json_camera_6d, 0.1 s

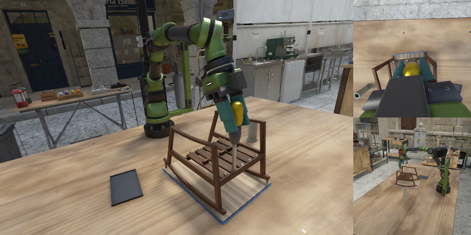R 143 14 425, 32 95 5, -78 29 -56, 39. Camera 416, -9 -93 -35
{"arm": {"position": [0.143, 0.014, 0.425], "rotation": [0.540, -0.141, -0.830, -0.779, 0.288, -0.556], "gripper": 0.039}}

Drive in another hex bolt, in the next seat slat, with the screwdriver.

{"arm": {"position": [0.143, 0.020, 0.427], "rotation": [0.541, -0.136, -0.830, -0.780, 0.288, -0.556], "gripper": 0.029}}
